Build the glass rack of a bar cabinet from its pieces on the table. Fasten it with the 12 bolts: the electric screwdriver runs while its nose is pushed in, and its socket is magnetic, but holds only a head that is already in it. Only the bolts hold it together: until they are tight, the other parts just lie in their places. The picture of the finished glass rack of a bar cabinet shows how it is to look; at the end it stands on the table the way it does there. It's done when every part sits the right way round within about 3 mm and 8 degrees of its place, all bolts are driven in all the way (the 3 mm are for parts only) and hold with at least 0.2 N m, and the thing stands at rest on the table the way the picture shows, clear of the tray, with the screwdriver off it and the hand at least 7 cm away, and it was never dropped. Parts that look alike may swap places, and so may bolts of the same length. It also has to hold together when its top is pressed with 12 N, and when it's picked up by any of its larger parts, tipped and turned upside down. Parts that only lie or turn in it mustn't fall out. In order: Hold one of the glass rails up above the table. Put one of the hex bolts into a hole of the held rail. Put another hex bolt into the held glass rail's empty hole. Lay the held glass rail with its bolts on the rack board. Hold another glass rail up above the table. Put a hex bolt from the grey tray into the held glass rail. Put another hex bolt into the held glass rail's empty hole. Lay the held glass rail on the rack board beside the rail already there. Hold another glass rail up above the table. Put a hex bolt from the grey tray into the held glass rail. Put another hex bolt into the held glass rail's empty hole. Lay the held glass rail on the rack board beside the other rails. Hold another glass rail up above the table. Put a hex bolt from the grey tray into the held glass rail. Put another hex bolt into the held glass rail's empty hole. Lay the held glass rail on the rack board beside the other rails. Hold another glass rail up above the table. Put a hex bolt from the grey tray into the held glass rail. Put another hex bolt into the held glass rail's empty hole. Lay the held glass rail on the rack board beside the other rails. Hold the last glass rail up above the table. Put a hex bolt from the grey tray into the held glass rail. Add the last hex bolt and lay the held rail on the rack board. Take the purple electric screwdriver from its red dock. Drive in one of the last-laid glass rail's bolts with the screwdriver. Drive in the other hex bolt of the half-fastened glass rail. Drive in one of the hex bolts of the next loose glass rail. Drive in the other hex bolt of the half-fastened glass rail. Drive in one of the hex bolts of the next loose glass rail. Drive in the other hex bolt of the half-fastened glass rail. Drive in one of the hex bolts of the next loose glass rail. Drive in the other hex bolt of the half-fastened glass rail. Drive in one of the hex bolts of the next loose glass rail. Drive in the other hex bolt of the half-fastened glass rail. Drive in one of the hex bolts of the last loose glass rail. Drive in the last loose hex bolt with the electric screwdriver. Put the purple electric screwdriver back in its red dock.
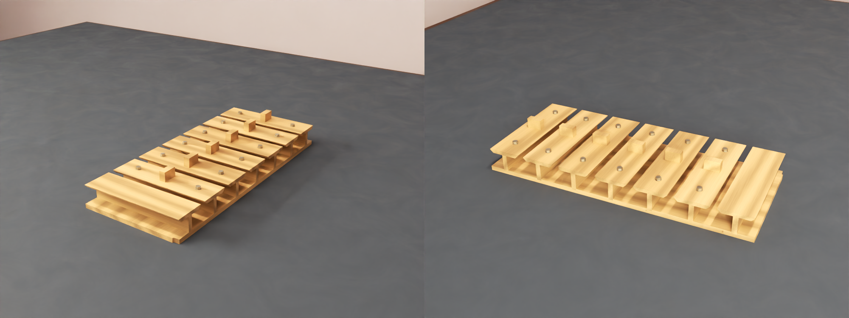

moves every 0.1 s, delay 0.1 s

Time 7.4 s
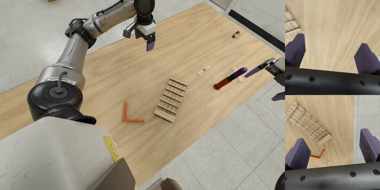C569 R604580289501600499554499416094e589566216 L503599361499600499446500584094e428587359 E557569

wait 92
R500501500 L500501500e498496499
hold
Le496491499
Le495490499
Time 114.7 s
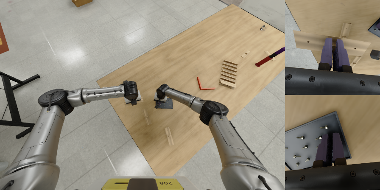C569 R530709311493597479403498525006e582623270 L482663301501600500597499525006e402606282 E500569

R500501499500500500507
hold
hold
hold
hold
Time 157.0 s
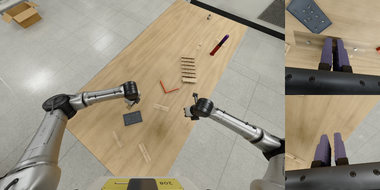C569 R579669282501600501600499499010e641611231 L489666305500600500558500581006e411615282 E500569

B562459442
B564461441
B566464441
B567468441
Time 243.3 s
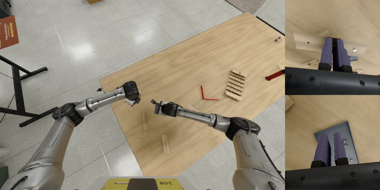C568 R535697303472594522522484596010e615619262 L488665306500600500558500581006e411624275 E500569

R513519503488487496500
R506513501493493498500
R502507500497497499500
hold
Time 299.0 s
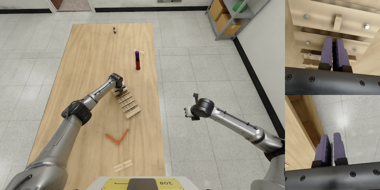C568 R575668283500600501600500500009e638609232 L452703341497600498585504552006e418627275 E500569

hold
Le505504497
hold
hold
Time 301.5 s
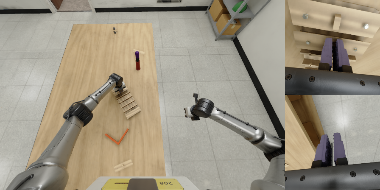C568 R575668283500600501600500500009e638609232 L452704341497600498585504552006e420628274 E500569

L499500500499499499500
L499500500499499499500
hold
L500500500
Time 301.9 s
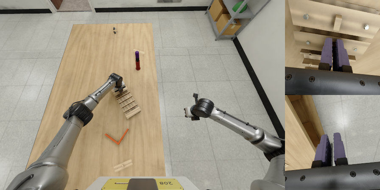C568 R575668283500600501600500500009e638609232 L451704341498600496585504553006e420628274 E500569

hold
hold
hold
hold
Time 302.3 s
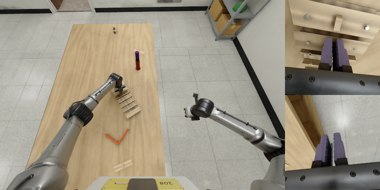C568 R575668283500600501600500500009e638609232 L451704341498600496585504553006e420628274 E500569

hold
hold
hold
hold
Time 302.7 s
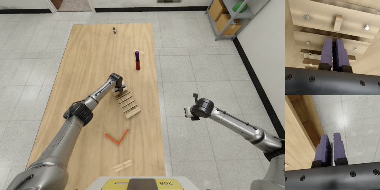C568 R575668283500600501600500500009e638609232 L451704341498600496585504553006e420628274 E500569

hold
hold
hold
hold
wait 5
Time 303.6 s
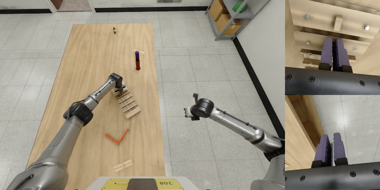C568 R575668283500600501600500500009e638609232 L451704341498600496585504553006e420628274 E500569

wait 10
L500500500500500499500
hold
hold
hold
hold
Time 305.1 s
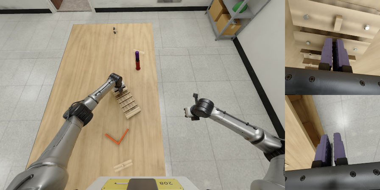C568 R575668283500600501600500500009e638609232 L451704341499600496585503553006e420628274 E500569

hold
hold
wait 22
L500501500
L500502500
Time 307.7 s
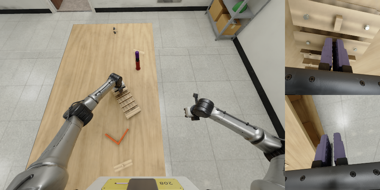C568 R575668283500600501600500500009e638609232 L451704341499600496585503553006e420628274 E500569

L500502500500500499500
L500502500501500497514
L500502500502500497507
hold
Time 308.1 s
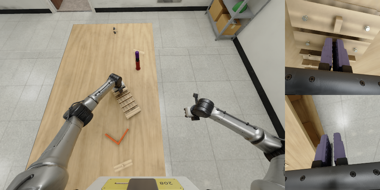C568 R575668283500600501600500500009e638609232 L451705341501600497585500553006e420628274 E500569

L500500500
hold
hold
hold
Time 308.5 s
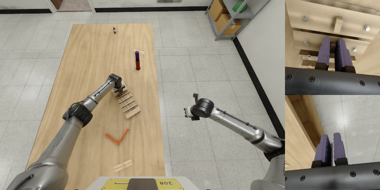C568 R575668283500600501600500500009e638609232 L451705341502600498585499553013e419629273 E500569

hold
hold
hold
hold
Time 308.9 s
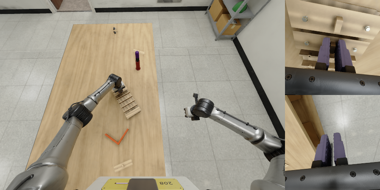C568 R575668283500600501600500500009e638609232 L451705341502600498585499553013e419629273 E500569

hold
hold
hold
hold
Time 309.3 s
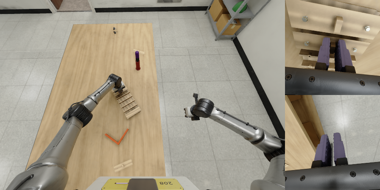C568 R575668283500600501600500500009e638609232 L451705341502600498585499553013e419629273 E500569

Le503505498
hold
hold
hold
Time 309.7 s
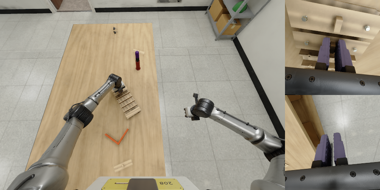C568 R575668283500600501600500500009e638609232 L452704341502600498585499553013e419630273 E500569

hold
hold
hold
hold
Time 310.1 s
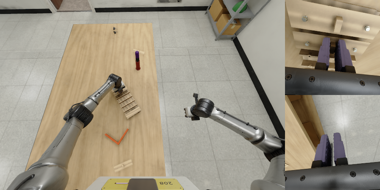C568 R575668283500600501600500500009e638609232 L451704341502600498585499553013e419630273 E500569

hold
hold
hold
hold
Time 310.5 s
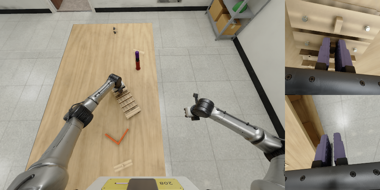C568 R575668283500600501600500500009e638609232 L451704341502600498585499553013e419629273 E500569

hold
hold
hold
hold
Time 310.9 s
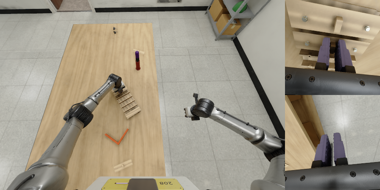C568 R575668283500600501600500500009e638609232 L451704341502600498585499553013e419629273 E500569

hold
hold
hold
hold
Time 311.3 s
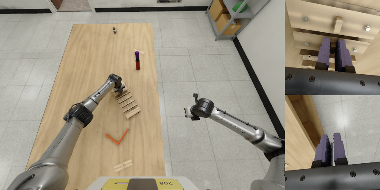C568 R575668283500600501600500500009e638609232 L451704341502600498585499553013e419629273 E500569

hold
hold
hold
hold
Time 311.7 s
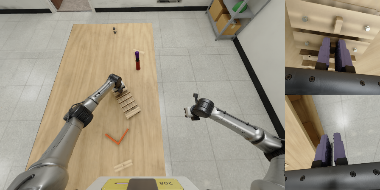C568 R575668283500600501600500500009e638609232 L451704341502600498585499553013e419630273 E500569

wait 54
L500498500
L500493499
L499484499
L499472499
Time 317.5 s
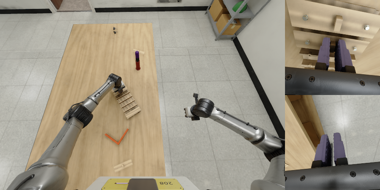C568 R575668283500600501600500500009e638609232 L451702341502600498585499553013e417629272 E500569

L500464500500500500520
L500467501
L500476500
L500488500499500500500
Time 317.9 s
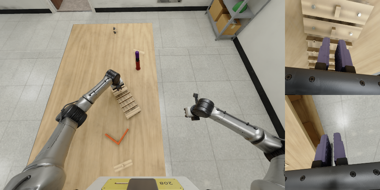C568 R575668283500600501600500500009e638609232 L451689341502600498585499553022e411626272 E500569

L500496500
hold
hold
hold
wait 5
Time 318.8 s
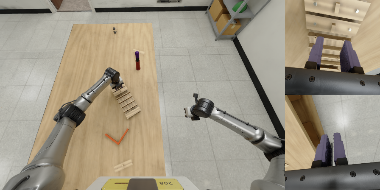C568 R575668283500600501600500500009e638609232 L451687341502600498585500553033e411626273 E500569

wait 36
B497500500
B491500500
B482499500
B472499500
B463499500
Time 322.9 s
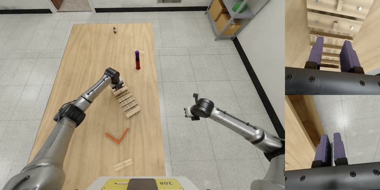C569 R576666280500600501600500501009e639607228 L452685337502600498585500553033e412624268 E500568

L499501498 B455499500
B448499500
B441498499
B436498499
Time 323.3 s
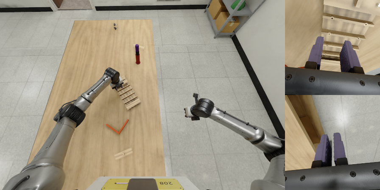C568 R575668278500600501600500500009e638609223 L452687337502600498585500552033e411626266 E500569

B433498500
B430498500
B429498500
B428498500
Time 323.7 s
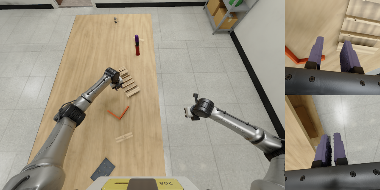C568 R577671274500600501600500500009e639612218 L453690333502600498585500552033e412629261 E500569

B429498500
B432498499
B436498499
B440499500
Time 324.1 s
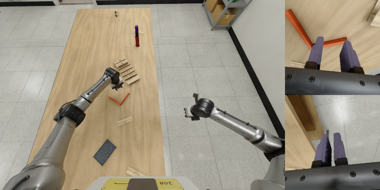C569 R577668276500600500600500500009e640609222 L454687334502600497585500552033e413626263 E500569

B446499500
B453498500
B460498500
B469499500
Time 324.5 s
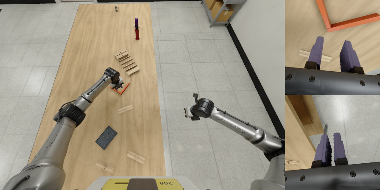C569 R576670276500600501600500500009e639611224 L452690335502600497585500553033e412628265 E500569

B478500500
B487500500
hold
hold
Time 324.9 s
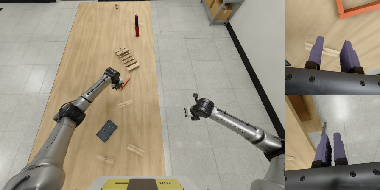C569 R576667281500600501600500500009e639608230 L453686340502600498585500552033e412625272 E500569

hold
hold
hold
hold
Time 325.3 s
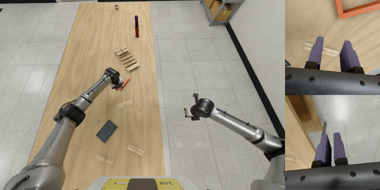C569 R576667282500600501600500500009e639608230 L453686340502600498585500552033e412625272 E500569

hold
hold
hold
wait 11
L501501497
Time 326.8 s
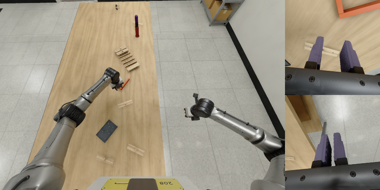C569 R576667282500600501600500500009e639608230 L453686341502600498585500552033e412625272 E500569

L503502492500501500500
L506504485500503500500
L510506478501504500500
L514509470501505500500
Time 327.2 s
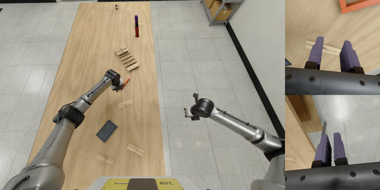C569 R576667282500600501600500500009e639608230 L455688335501600498587500549033e410627269 E500569

L517511462501506500500
L516514461501506500500
L514516464501506500500
L510516471500505500500
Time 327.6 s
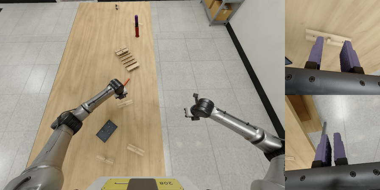C569 R576667282500600501600500500009e639608230 L461693319501600500591499542033e406633261 E500569

L507514479500504500500
L505512488
L503509495
L501505499
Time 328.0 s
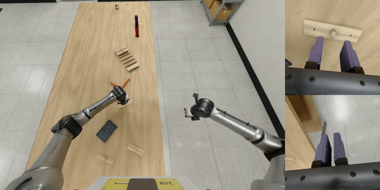C569 R576667282500600501600500500009e639608230 L464699313501600500592499538033e406635258 E500569

hold
hold
hold
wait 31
L500502500500500500496
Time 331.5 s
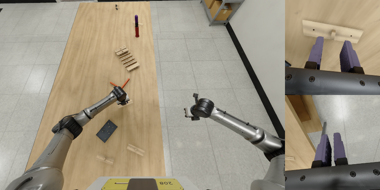C569 R576667282500600501600500500009e639608230 L464699313501600500592499538033e406635258 E500569

L500506499
L500512498501500500500
L500517499501500500506
L500519499
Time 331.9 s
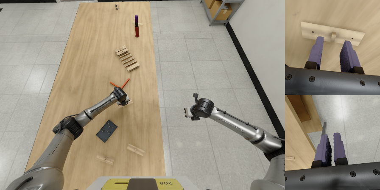C569 R576667282500600501600500500009e639608230 L464703313501600501592499538029e407636257 E500569

L500518500
L500515500
L500510500
L500505500
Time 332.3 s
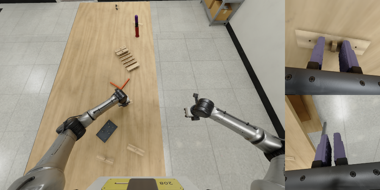C569 R576667282500600501600500500009e639608230 L464710313501600501592499538029e410638256 E500569

hold
hold
L500500500501500500470
hold
hold
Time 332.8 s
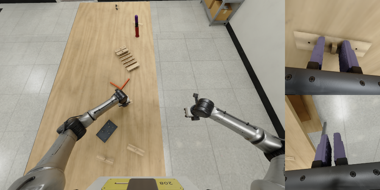C569 R576667282500600501600500500009e639608230 L464710313501600502592498538029e410638256 E500569

hold
hold
hold
hold
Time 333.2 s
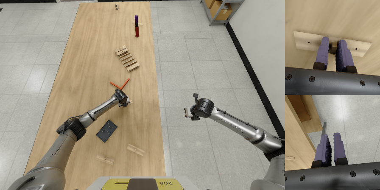C569 R576667282500600501600500500009e639608230 L464710313501600502592498538008e410638256 E500569

hold
hold
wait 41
L500496500
L500491500
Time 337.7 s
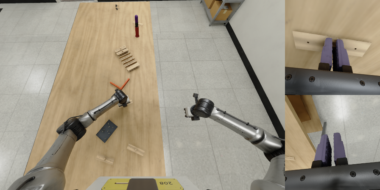C569 R576667282500600501600500500009e639608230 L464710313501600501592499538006e409638256 E500569

L503483499500501500500
L508475498
L515466495499502500500
L519460493499503500500
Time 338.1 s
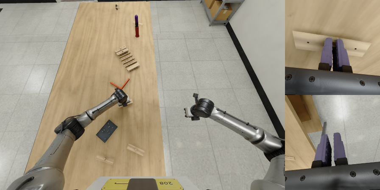C569 R576667282500600501600500500009e639608230 L466702312501600502593498537006e407636257 E500569

L522455491499504500500
L524454489499505500500
L526455489499505500500
L526456489499504501500
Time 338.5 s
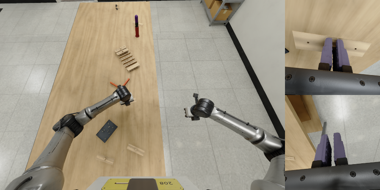C569 R576667282500600501600500500009e639608230 L475683308501600501595499531006e408633262 E500569

L523460490499504500500
L518465491500503500500e511497509
L512475494499502500500
L509484496
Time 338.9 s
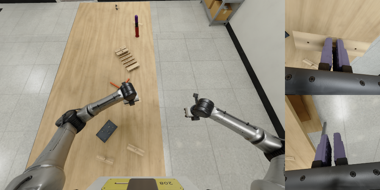C569 R576667282500600501600500500009e639608230 L484667304501600500596499527006e413631266 E500569

L505492499500501500500
hold
hold
hold
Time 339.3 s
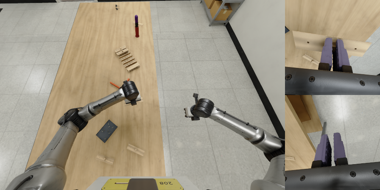C569 R576667282500600501600500500009e639608230 L486664303501600500597499525006e413631267 E500569

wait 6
B499500503
B497500511
B493500522
B490500533
